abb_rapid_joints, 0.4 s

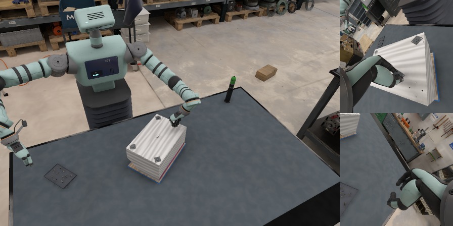R joints 61 91 -56 87 119 -58 5, 541 -444 272, 0 0 -100, 94 34 0, 12, tips 14 23 91, 14 57 91, 6 37 62. L joints 53 41 -13 72 130 -139 -24, 530 280 197, 2 13 -99, 18 97 13, 0, tips 14 -35 103, 14 -46 105, 6 -38 53. Torso joints 266. Base. Camera 1308 -182 1151, -64 34 -69, 43 90 5
T_ROB_R: MoveAbsJ [60.6,90.6,-55.7,86.9,119.2,-58.1,5.0], vmax, fine, tool0;
T_ROB_R: g_MoveTo 11.5;
T_ROB_R: Set_thumb [14.2,22.6,90.6];
T_ROB_R: Set_index [14.4,57.0,91.3];
T_ROB_R: Set_middle [5.6,36.5,62.2];
T_ROB_L: MoveAbsJ [52.5,40.6,-12.6,71.5,130.1,-138.5,-24.0], vmax, fine, tool0;
T_ROB_L: g_MoveTo 0.0;
T_ROB_L: Set_thumb [14.1,-34.9,103.3];
T_ROB_L: Set_index [14.0,-45.9,104.7];
T_ROB_L: Set_middle [5.6,-38.3,52.5];
Set_torso [266.1];
Set_base [0.0,0.0,0.0];

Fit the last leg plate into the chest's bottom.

T_ROB_R: g_MoveTo 11.7;
T_ROB_R: Set_thumb [14.2,23.2,90.6];
T_ROB_R: Set_index [14.3,56.6,91.2];
T_ROB_R: Set_middle [5.6,36.6,62.4];
T_ROB_L: MoveAbsJ [50.4,39.1,-11.4,71.3,126.7,-137.2,-26.8], vmax, fine, tool0;
T_ROB_L: g_MoveTo 0.1;
T_ROB_L: Set_thumb [14.5,-43.8,100.1];
T_ROB_L: Set_index [15.8,-34.8,100.4];
T_ROB_L: Set_middle [5.6,-38.4,52.5];
Set_base [0.0,0.1,0.0];
